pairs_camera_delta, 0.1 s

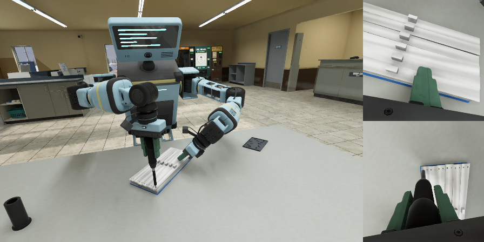R -105 113 619, 6 94 32, -93 -7 36, 34. L -4 169 818, -61 59 52, 43 -31 85, 0. Base. Camera 474, -4 -95 -32

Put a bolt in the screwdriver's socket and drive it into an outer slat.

R: position x=+0 y=+0 z=+0 grip=-34 | L: position x=+0 y=+0 z=+0
